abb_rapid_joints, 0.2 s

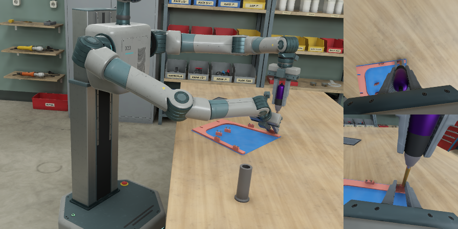R joints 66 -8 -67 47 -89 52 -49, 710 300 27, 5 79 -61, 100 -6 0, 28. L joints 90 37 -80 75 -93 100 -56, 719 302 160, 0 1 -100, 100 -6 0, 34. Torso joints 600. Base. Camera 1167 -1331 632, -50 80 -33, 84 54 6
T_ROB_R: MoveAbsJ [66.1,-8.4,-67.0,47.4,-88.9,51.6,-48.6], vmax, fine, tool0;
T_ROB_R: g_MoveTo 28.5;
T_ROB_L: MoveAbsJ [90.4,37.4,-79.7,75.0,-93.0,100.5,-56.1], vmax, fine, tool0;
T_ROB_L: g_MoveTo 33.9;
Set_torso [600.2];
Set_base [0.0,0.0,0.0];

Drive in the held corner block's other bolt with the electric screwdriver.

T_ROB_R: MoveAbsJ [66.1,-8.5,-67.1,47.2,-88.9,51.8,-48.5], vmax, fine, tool0;
T_ROB_R: g_MoveTo 0.4;
T_ROB_L: MoveAbsJ [90.0,37.5,-79.9,75.5,-93.4,100.1,-55.8], vmax, fine, tool0;
T_ROB_L: g_MoveTo 0.0;
Set_base [0.1,-0.1,0.0];
